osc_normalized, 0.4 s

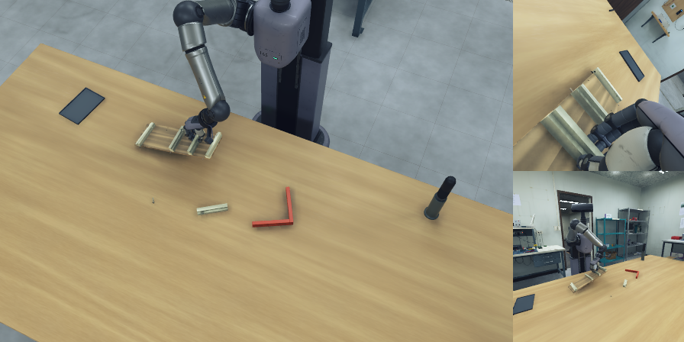R 471 -108 80, 1 3 -100, 9 -100 -2, 8, tips 11 27 104, 17 48 105, 4 48 105, -11 47 103. Base. Camera 1309 566 1552, -47 -25 -85, -45 89 -1

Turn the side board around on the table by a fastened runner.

[-0.008, 0.009, -0.103, 0.005, 0.005, -0.213, 1.00, 0.000, 0.000, 0.000, 0.000, 0.000, 0.000, 0.000, 0.000, 0.000, 0.000, 0.000, 0.000, 0.000, 0.000, 0.000]
